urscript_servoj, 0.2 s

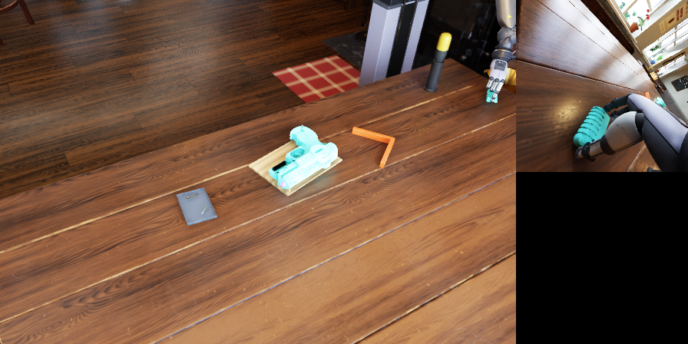R joints 111 -19 -24 77 -24 -21 89, 609 -239 16, 3 -6 -100, 58 -81 6, 45, tips 13 -1 105, 13 76 106, 6 38 53, -8 36 47. Torso joints 696. Base. Camera 1388 -1652 884, -64 38 -67, 50 86 1
servoj([1.9349, -0.3284, -0.4176, 1.3439, -0.4226, -0.3595, 1.5561])
rq_move(111)
set_thumb([0.013, -0.001, 0.105])
set_index([0.013, 0.076, 0.106])
set_middle([0.006, 0.038, 0.053])
set_ring([-0.008, 0.036, 0.047])
set_torso([0.696])
set_base([0.000, 0.000, 0.0000])

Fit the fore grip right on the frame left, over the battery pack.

servoj([2.0159, -0.3216, -0.3893, 1.3838, -0.4200, -0.3829, 1.5147])
rq_move(158)
set_thumb([0.014, 0.006, 0.105])
set_index([0.014, 0.069, 0.106])
